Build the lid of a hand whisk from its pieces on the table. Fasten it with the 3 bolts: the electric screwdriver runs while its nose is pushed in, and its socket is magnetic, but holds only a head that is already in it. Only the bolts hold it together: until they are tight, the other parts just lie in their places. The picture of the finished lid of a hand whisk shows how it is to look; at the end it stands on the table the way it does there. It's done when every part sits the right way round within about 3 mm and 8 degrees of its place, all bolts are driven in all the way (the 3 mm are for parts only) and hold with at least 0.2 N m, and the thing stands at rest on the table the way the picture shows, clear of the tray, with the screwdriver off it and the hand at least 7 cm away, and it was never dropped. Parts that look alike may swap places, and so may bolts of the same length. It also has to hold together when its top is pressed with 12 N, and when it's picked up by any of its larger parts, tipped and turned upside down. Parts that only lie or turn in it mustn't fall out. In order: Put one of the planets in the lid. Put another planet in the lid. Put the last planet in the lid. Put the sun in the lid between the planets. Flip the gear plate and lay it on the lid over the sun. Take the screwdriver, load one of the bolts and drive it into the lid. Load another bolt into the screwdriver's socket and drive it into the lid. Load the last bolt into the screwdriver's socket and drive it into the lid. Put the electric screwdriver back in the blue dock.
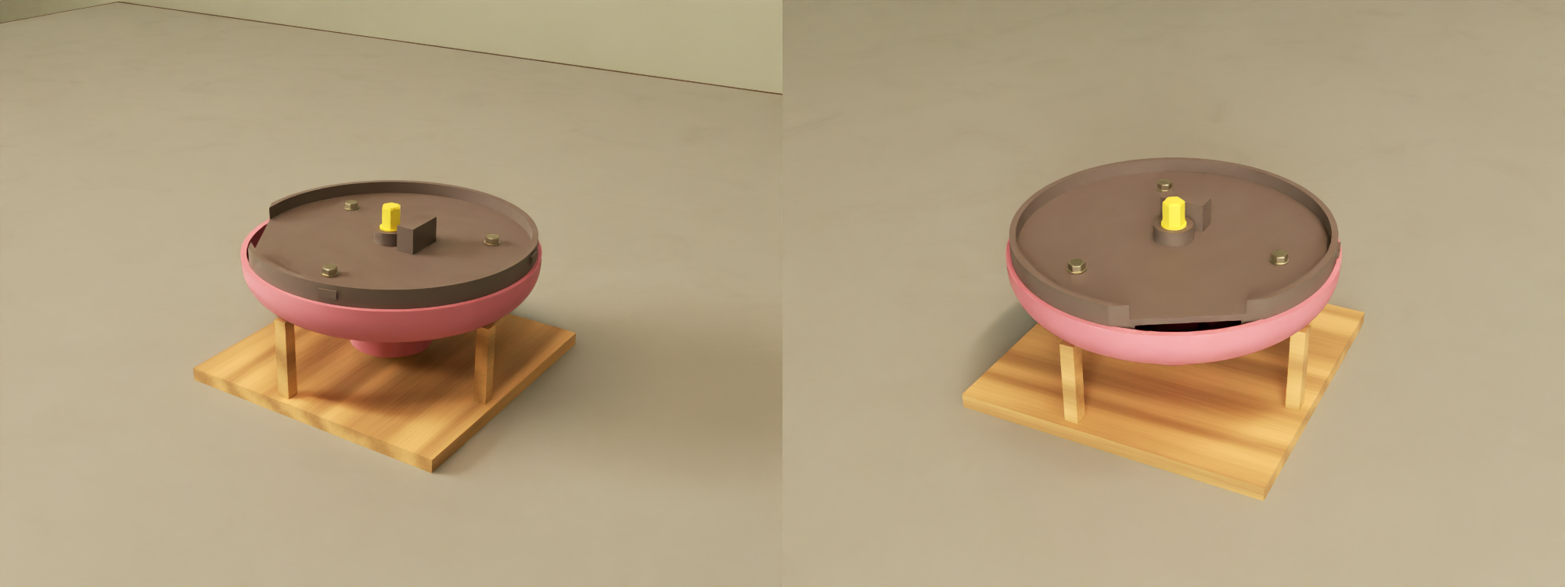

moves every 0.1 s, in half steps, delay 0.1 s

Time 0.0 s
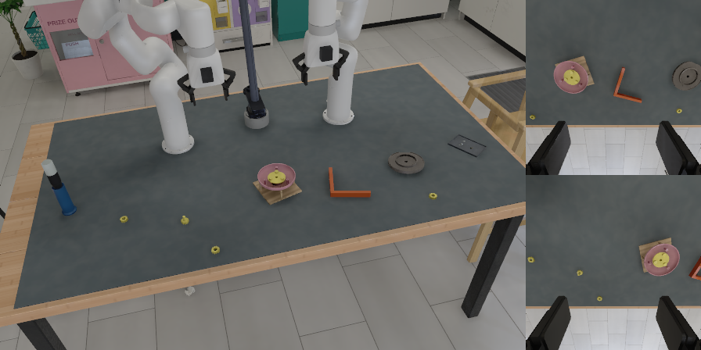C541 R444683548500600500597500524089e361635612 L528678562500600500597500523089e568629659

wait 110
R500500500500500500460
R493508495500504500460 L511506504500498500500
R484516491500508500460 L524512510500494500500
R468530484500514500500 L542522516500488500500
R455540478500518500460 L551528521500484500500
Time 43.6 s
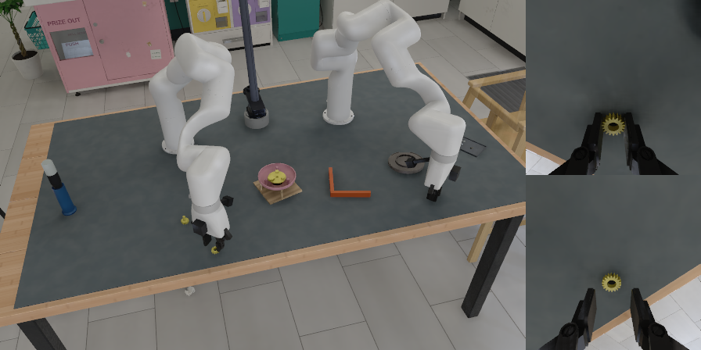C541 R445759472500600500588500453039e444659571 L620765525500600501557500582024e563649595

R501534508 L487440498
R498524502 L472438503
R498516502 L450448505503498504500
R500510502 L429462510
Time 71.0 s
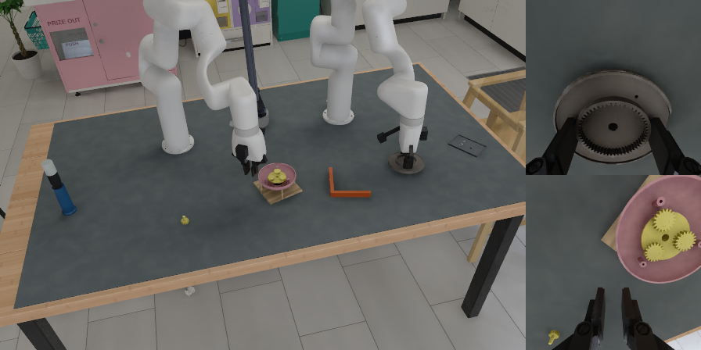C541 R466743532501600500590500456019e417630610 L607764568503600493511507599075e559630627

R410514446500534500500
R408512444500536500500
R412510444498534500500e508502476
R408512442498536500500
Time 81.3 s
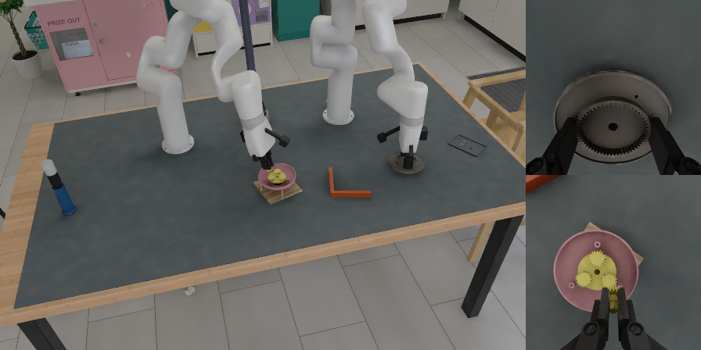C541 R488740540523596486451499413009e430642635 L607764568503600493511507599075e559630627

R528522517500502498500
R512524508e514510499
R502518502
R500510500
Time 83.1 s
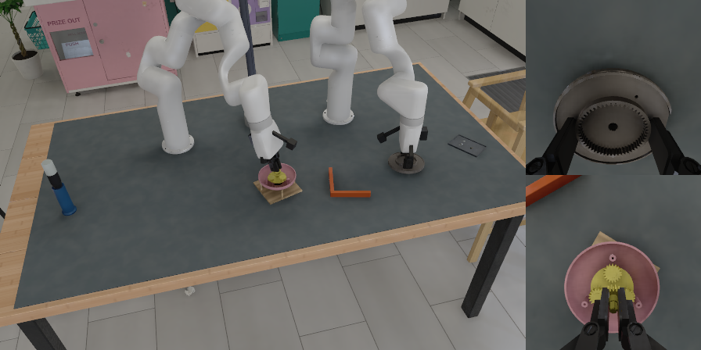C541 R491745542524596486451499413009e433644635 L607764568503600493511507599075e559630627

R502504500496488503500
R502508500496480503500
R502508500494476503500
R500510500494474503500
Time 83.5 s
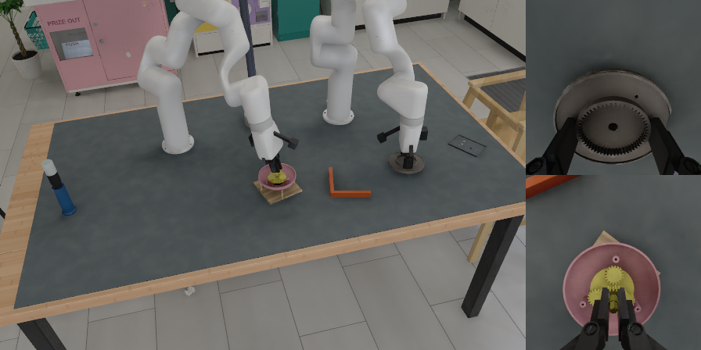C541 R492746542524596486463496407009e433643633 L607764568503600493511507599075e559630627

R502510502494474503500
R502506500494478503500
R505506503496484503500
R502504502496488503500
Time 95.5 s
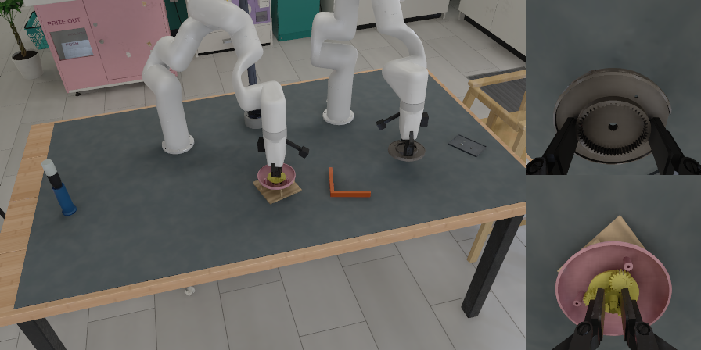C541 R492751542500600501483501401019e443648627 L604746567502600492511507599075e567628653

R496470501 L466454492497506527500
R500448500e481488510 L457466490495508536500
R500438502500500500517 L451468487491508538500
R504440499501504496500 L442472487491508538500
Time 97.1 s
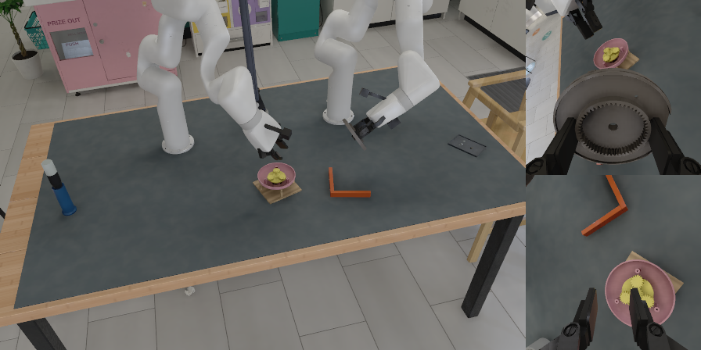C541 R496728542555582514457542420036e420632619 L555722557415548478502546589075e596641663

R506486499519518472500 L439476487486504535500
R508486500521516474500 L441480489486504535500
R508482499523516473500 L445482488486502535500
R506482501523514471500 L449484487487502537500
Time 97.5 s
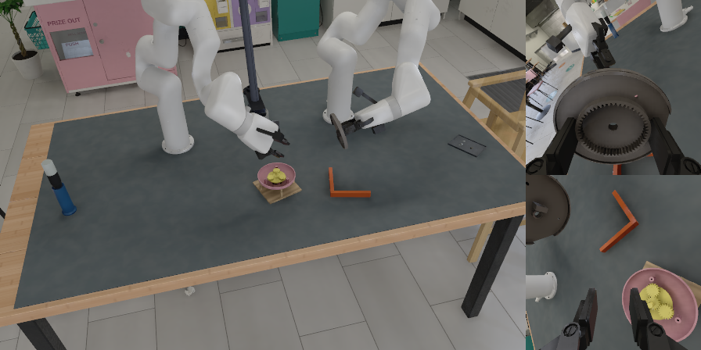C541 R497725542572567517458562433036e414630613 L543718554405522477492554584075e609652660

R504484501523512471500 L451484489488500533500e566580481
R504486501525512473500 L445486488491500526500e564592484
R504486497526512475500 L437488488493500518500e553590480
R506484499525510473500 L439492487
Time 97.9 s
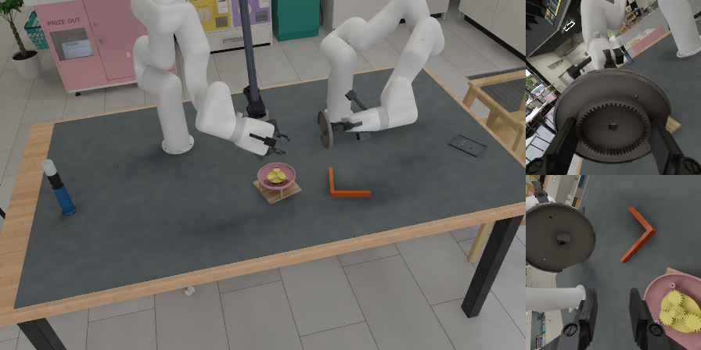C541 R498722542585549520467580450036e408628604 L531715551403501477482557580075e622670656

R506486499525510473500 L447494488e519542474
R506488501526508475500 L460494491
R509488502528506474500 L471498495e512526486
R508488500528506474500
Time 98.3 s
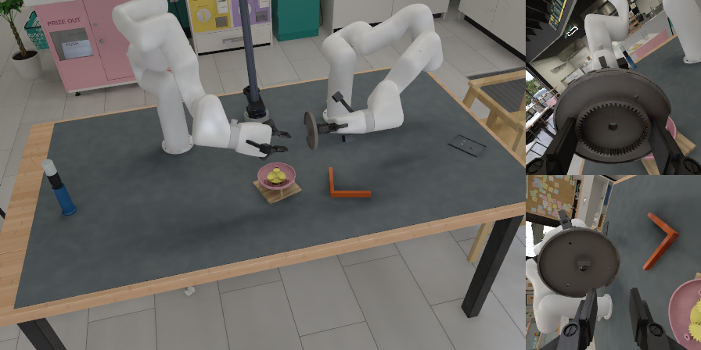C541 R500719542594527522481593468036e395630587 L522714549403500477481557580075e625677651

R508488500528504474500 L496500499
R506488499526502475500e459532433
R506492499523502479500 L500500500
R521486504516500487500
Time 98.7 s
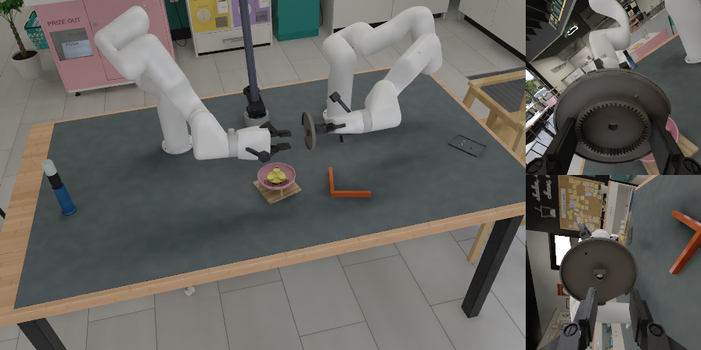C541 R502717542597506523497599487036e386636573 L521714549403500477481557580075e625678650

R531484504
R534486506502500498500
R523496506
R513500506
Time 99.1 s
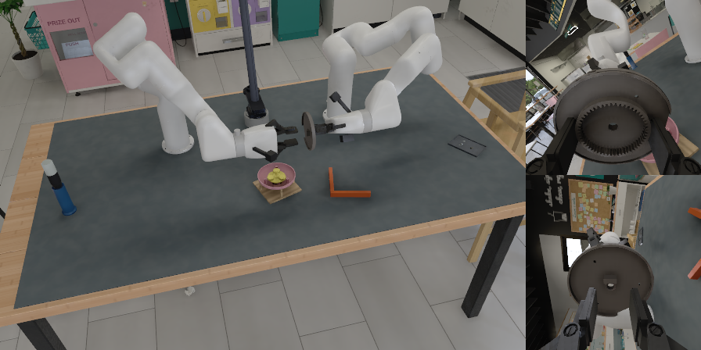C541 R507715543597502523500600490036e386638569 L521714549403500477481557580075e625678650

hold
hold
hold
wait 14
R506498501
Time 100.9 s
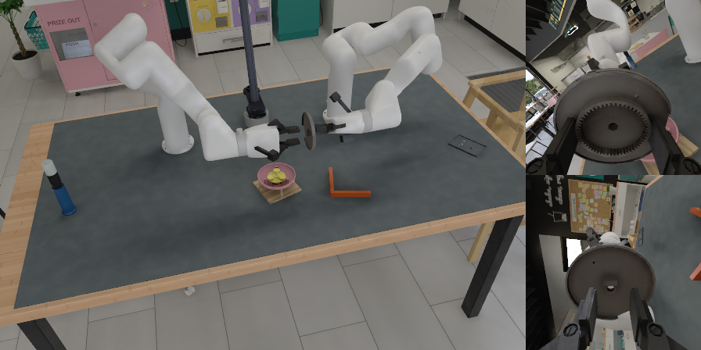C541 R508715543597503523500600490036e386638569 L521714549403500477481557580075e625678650

R517496503502500498500
R527494505
R527496505
R525498505
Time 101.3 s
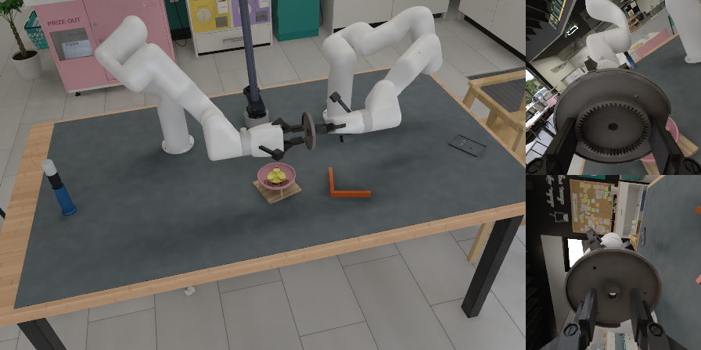C541 R513714544597501523501600491036e387640566 L521714549403500477481557580075e625678650

R521500504e513502493
R517498503
R508500500500502500500
hold
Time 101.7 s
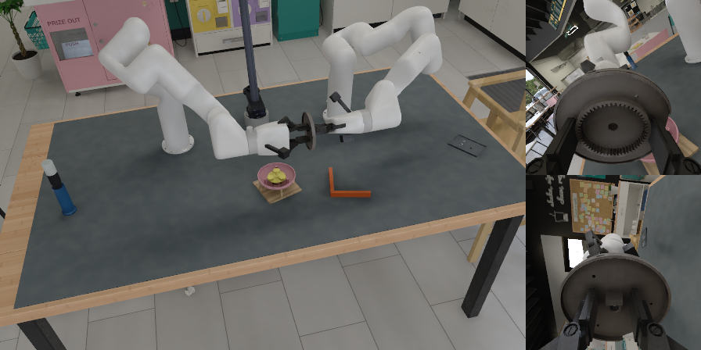C541 R516714545597501523501600491036e389641565 L521714549403500477481557580075e625678650

hold
R500500500500500500464
hold
R500500500
hold
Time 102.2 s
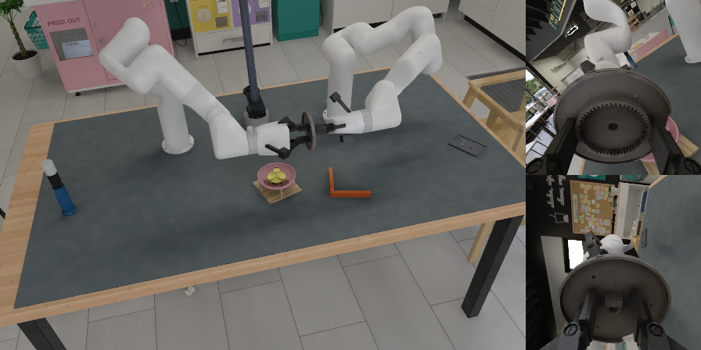C541 R516714545597501523501600491034e389641565 L521714549403500477481557580075e625678650

hold
hold
hold
hold
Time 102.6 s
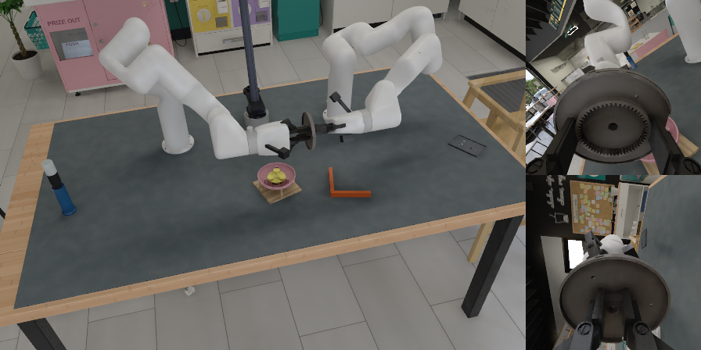C541 R516714545597501523501600491018e389641565 L521714549403500477481557580075e625678650

hold
hold
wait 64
L500500500500500500514
L500500500500500500512
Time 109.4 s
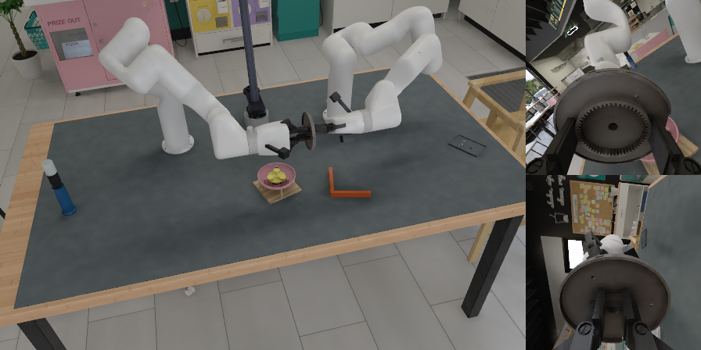C541 R516714545597501523501600491017e389641565 L521714549403500477481557580075e625678650

hold
hold
hold
hold
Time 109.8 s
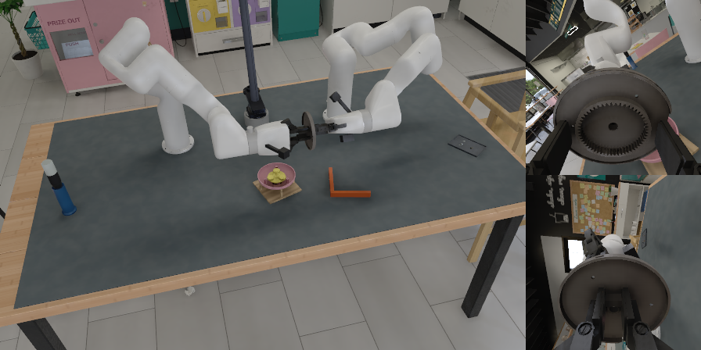C541 R516714545597501523501600491017e389641565 L521714549403500477481557580088e625678650

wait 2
R498500498 L502500502
R483502497 L517500503
R470504493500500502500 L536498505
R468508494498500509500 L551498509
R475510497495498515500 L560500513500500500460
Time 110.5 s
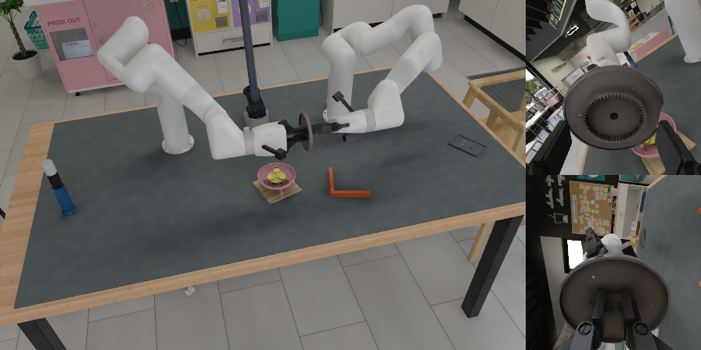C541 R512715544597502522500600491017e388639568 L526714550403500476481557580088e624676655

R482516499491498526500 L567504518509500494460
R485520497490498532500e535464565 L567510522518500488460
R489522496486498535500 L572514525527500483500
R487526494486498535500 L577520522529500480460
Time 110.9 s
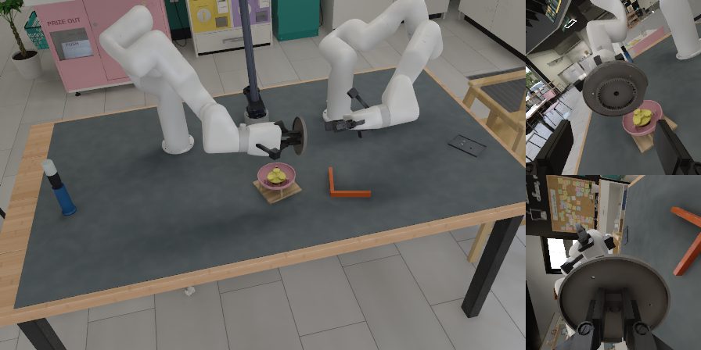C541 R508718543595523523480597484017e393632581 L540715554403508476483551584075e618666665

R487526496489498537500 L581518521531498480460e448432518
R487526496489498537500 L584518525531496480460
R487526498488498535500 L583520529531496480460
R487528498488496535500 L585522531530494478466
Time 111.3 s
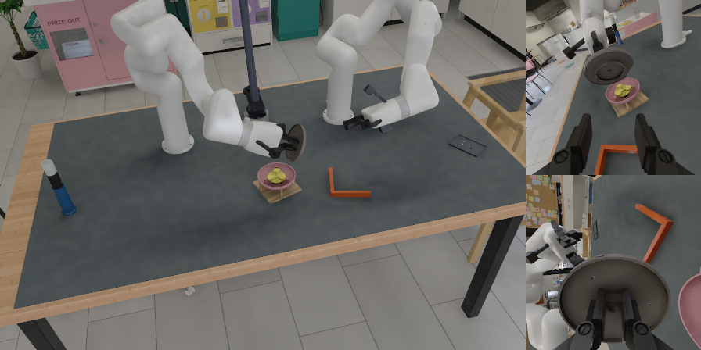C541 R505724542585548521457587475017e399629590 L557719559407527477486533593039e607653669

R487528498489496537500 L585520531530492478500
R485526495489496537500 L585518529530490478500
R487524494489496537500 L583514527528490478500e455460488
R487524494489496537500 L579512528528490478500
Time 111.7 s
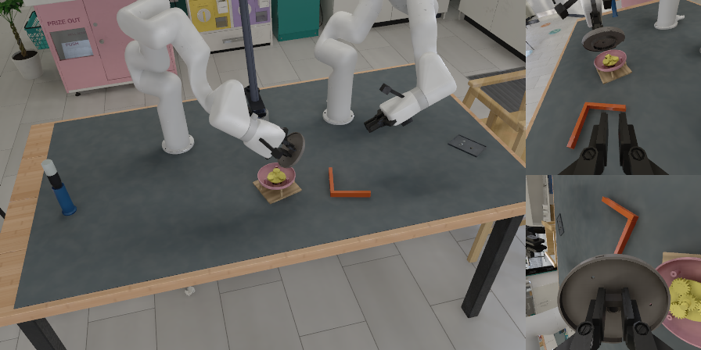C541 R502729542569570519437571467017e401629592 L575724566414546479483514598009e598645669

R487526496489496537500 L585516529528486478500
R485526497489496537500 L585522529528486478500
R485526495491496536500 L586522526526484477500
R487524494491496536500 L584520527526484477500e472474469
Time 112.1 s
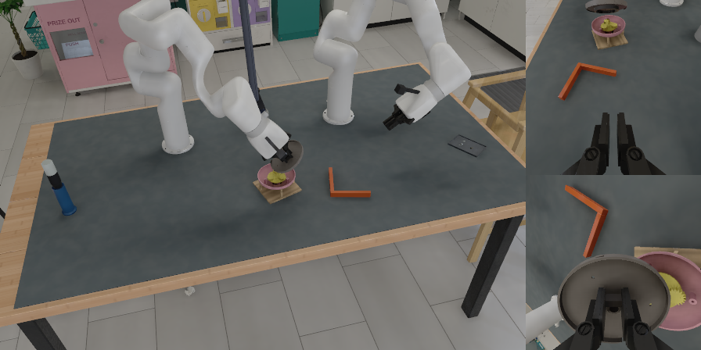C541 R500735541547587514422549461017e402630589 L592727572424563481474497597008e591639665

R485524495491494536500 L586518526524482477500
R485524497491494536500e509510470 L584518527524482477500
R485522497491496536500 L587518528524482477500
R485520499492496532500e510514466 L583516527522482477500
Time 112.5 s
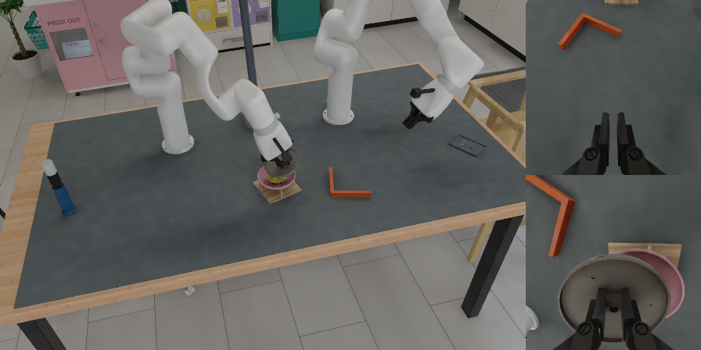C541 R497740540523597510414525455017e405632583 L610731578438577485460486591008e587635660

R487516498493494528500 L584516527520478476500
R489516498495496525500e507516464 L580516525520478476500
R496510499496498519500 L584518527520478476500
R496508499496498513500e506512477 L586518526517478474500e503498483
